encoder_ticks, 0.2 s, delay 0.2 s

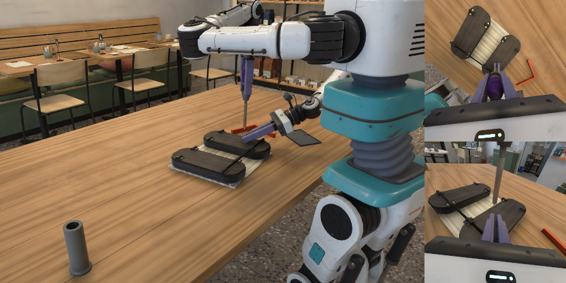R joints 67 20 -121 98 -36 -29 -70, 438 121 59, 45 79 -43, 87 -49 1, 7. L joints 85 35 -76 106 89 -102 -40, 434 133 245, 0 0 -100, 94 -35 0, 32. Torso joints 397. Base. Camera -483 880 565, 76 -51 -40, -55 -83 0
2814,2276,675,3166,1644,1713,1251,7,3014,2443,1183,3250,3055,889,1592,32,397,0,0,2048

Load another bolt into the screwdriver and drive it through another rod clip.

2823,2270,664,3163,1664,1712,1250,9,3025,2493,1161,3402,3092,909,1700,0,394,0,0,2048
